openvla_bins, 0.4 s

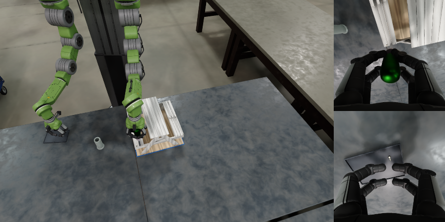R -703 151 1300, -2 66 75, 98 14 -10, 11, tips 18 -14 130, 18 13 131, -18 13 130, -18 -13 130. L -162 127 1073, -4 65 76, 100 2 4, 7, tips 23 10 142, 18 -13 143, -18 -5 141, -18 11 142. Base. Camera 1909, 0 -62 -78

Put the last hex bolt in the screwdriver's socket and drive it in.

128 128 128 128 128 128 22 128 128 128 128 128 128 128 128 128 128 128 128 129 124 123 128 128 128 0 128 128 128 128 128 128 128 128 128 128 128 128 128 128 128
